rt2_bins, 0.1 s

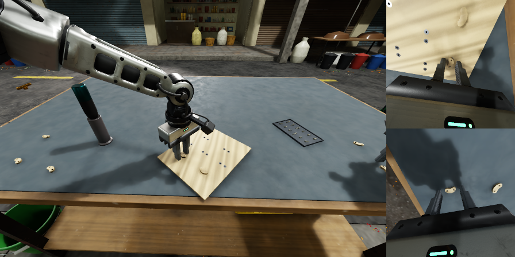R 422 -549 22, 0 0 -100, 100 6 0, 42. L 444 55 19, 0 0 -100, -75 66 0, 24. Base. Camera 127 4 359, 79 4 -61, 5 -100 0

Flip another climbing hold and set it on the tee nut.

0 128 128 126 128 128 128 157 128 128 128 128 128 128 199 128 128 128
